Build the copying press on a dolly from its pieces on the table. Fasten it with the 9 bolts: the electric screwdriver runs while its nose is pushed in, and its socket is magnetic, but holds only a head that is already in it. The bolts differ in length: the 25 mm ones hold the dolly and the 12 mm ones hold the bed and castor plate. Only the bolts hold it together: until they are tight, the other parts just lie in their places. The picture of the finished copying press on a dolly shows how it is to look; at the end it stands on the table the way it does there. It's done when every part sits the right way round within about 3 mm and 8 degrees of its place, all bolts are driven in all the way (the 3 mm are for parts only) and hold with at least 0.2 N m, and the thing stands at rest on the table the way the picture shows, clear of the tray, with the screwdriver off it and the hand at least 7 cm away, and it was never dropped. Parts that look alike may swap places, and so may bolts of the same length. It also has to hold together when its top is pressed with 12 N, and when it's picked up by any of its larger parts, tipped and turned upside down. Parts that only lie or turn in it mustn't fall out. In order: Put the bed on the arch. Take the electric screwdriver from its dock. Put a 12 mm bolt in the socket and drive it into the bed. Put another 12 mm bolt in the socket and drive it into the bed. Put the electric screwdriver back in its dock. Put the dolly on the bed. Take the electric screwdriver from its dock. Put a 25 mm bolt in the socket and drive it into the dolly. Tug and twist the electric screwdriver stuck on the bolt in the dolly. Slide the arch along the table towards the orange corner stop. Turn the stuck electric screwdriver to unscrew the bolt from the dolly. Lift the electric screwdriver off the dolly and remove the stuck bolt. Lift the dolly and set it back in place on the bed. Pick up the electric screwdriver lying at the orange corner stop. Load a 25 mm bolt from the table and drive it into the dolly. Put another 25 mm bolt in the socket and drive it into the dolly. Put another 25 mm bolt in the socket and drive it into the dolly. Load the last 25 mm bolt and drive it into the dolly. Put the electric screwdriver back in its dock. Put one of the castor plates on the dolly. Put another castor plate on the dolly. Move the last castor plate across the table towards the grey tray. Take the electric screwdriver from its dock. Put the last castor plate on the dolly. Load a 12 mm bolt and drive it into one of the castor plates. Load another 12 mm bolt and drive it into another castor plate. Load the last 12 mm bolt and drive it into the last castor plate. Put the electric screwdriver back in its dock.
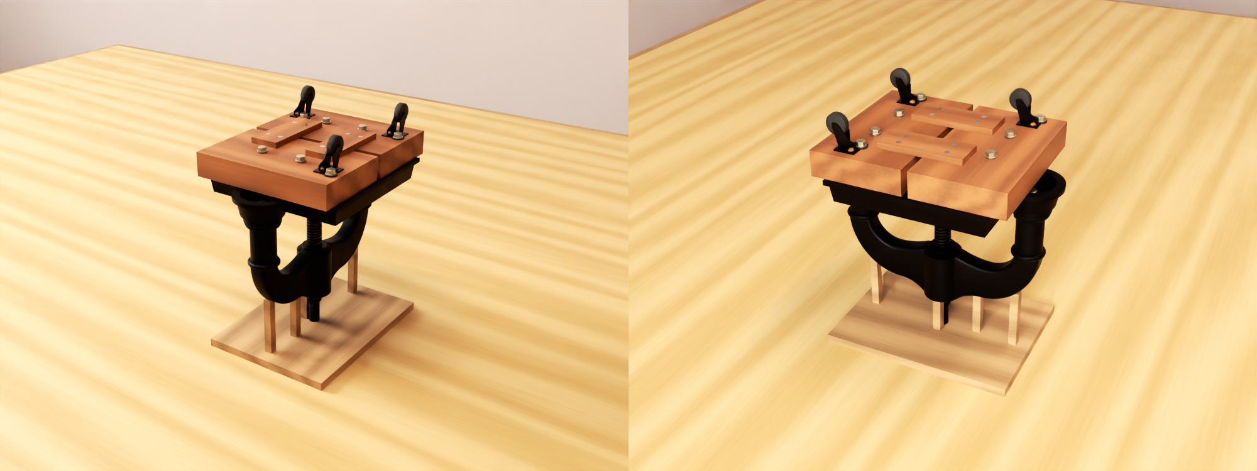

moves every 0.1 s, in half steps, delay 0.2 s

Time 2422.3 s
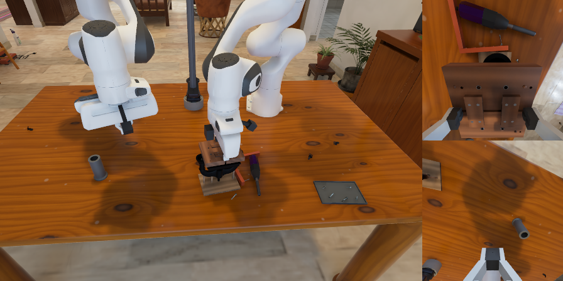C539 R439606395500600501410500456000e399499492 L510626399500600500525500403079e566508479

hold
L500500500500500500491
hold
hold
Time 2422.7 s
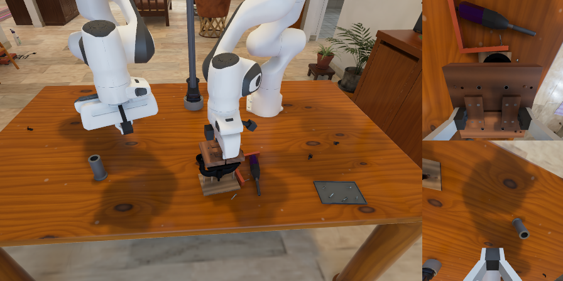C539 R439606395500600501410500456000e399499492 L510626399501600500525500403065e566508479

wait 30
L500498500
L500494500
L500488500
L500480500
L508470500500496500500
